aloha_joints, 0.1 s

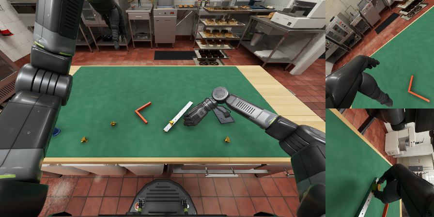R joints 62 47 -68 89 117 -74 -128, 450 -132 78, 31 48 -82, -84 55 0, 6, tips 15 31 124, 16 59 126, 6 46 63, -10 43 56, -22 42 51. L joints 95 18 -36 77 43 -114 31, 582 162 448, 0 0 -100, -100 0 0, 96, tips 15 12 123, 21 -106 124, 4 -106 125, -13 -107 122, -28 -104 102. Torso joints 267. Base. Head 0 46. Camera 104 -1 594, 65 0 -76, 0 -100 0
[1.653, 0.317, -0.634, 1.342, 0.753, -1.984, 0.547, 1.00, 0.015, 0.012, 0.123, 0.021, -0.106, 0.124, 0.004, -0.106, 0.125, -0.013, -0.107, 0.122, -0.028, -0.104, 0.102, 1.083, 0.813, -1.191, 1.558, 2.043, -1.284, -2.238, 0.06, 0.015, 0.031, 0.124, 0.016, 0.059, 0.126, 0.006, 0.046, 0.063, -0.010, 0.043, 0.056, -0.022, 0.042, 0.051, 0.267, 0.000, 0.000, 0.000, 0.000, 0.797]

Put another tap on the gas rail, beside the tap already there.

[1.648, 0.318, -0.634, 1.346, 0.753, -1.983, 0.548, 1.00, 0.015, 0.012, 0.123, 0.021, -0.106, 0.124, 0.004, -0.106, 0.125, -0.013, -0.107, 0.122, -0.028, -0.104, 0.102, 1.142, 0.629, -1.232, 1.421, 2.041, -1.455, -2.369, 0.00, 0.016, 0.040, 0.122, 0.017, 0.051, 0.123, 0.006, 0.046, 0.062, -0.010, 0.042, 0.056, -0.021, 0.042, 0.051, 0.269, 0.000, 0.000, 0.000, 0.000, 0.797]
